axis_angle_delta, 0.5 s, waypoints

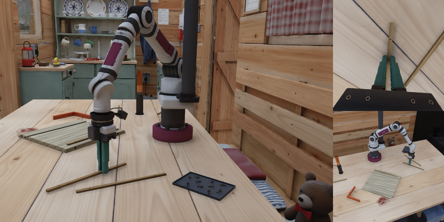R 261 348 775, 0 0 -100, -64 77 0, 8. Camera 188 1221 1149, -13 -97 -22, -99 12 2

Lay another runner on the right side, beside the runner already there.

position: 2.9 -4.2 3.1; gripper: 0.0
